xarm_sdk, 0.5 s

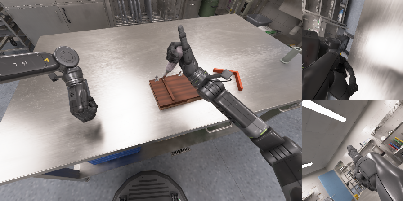R 524 -65 255, 4 97 22, 87 -14 47, 0, tips 66 95 80, 22 34 66, 5 30 60, -11 28 56, -27 36 70. L 411 196 45, -7 -46 -88, 99 -16 1, 0, tips 17 -39 106, 19 -52 108, 6 -43 71, -10 -40 63, -21 -39 57. Base. Camera 159 -5 486, 57 -5 -82, -6 -100 1
right.set_servo_cartesian([524.0, -64.5, 254.8, 64.7, -59.0, -160.3])
right.set_gripper_position(0)
right.move_thumb(65.7, 94.8, 79.9)
right.move_index(21.7, 34.0, 65.7)
right.move_middle(5.3, 30.5, 59.6)
right.move_ring(-11.2, 28.4, 55.6)
right.move_little(-26.9, 35.7, 69.6)
left.set_servo_cartesian([410.5, 195.7, 45.2, 179.4, 27.9, 80.2])
left.set_gripper_position(0)
left.move_thumb(17.4, -39.0, 106.1)
left.move_index(19.0, -52.0, 107.9)
left.move_middle(6.0, -43.4, 71.3)
left.move_ring(-9.8, -40.3, 63.1)
left.move_little(-21.3, -39.0, 57.4)
base.move(0.0, 0.0, 0.0)

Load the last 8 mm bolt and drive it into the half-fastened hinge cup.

right.set_servo_cartesian([541.7, -7.8, 292.0, 57.6, -71.6, -151.7])
right.move_thumb(63.8, 95.8, 79.9)
right.move_index(22.0, 35.5, 61.4)
right.move_middle(5.2, 35.3, 56.3)
right.move_ring(-11.9, 31.3, 51.8)
right.move_little(-27.0, 36.5, 65.8)
left.set_servo_cartesian([418.7, 201.5, 45.3, 179.4, 44.1, 93.1])
left.move_thumb(17.4, -40.4, 105.4)
left.move_index(18.7, -50.9, 107.9)
left.move_middle(5.9, -43.4, 71.2)
left.move_ring(-9.9, -40.7, 63.7)
left.move_little(-21.1, -39.0, 57.4)
base.move(0.0, -0.1, 0.0)
